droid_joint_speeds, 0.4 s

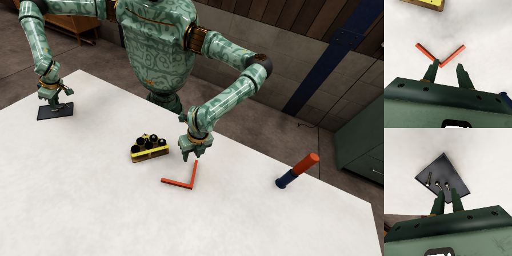R joints 112 37 -126 98 -123 81 -75, 538 -271 56, 12 -25 -96, 91 42 0, 18. L joints 125 67 -126 95 -108 89 -133, 497 435 133, 0 0 -100, -76 65 0, 43. Torso joints 253. Base. Camera 852 522 711, -63 -19 -75, -44 89 14

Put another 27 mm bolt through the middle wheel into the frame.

[-0.05, 0.08, 0.04, 0.03, -0.01, -0.10, 0.03, 0.84, 0.00, 0.00, 0.00, 0.00, 0.00, 0.00, 0.00, 0.61, 0.000, 0.000, 0.000, 0.000]
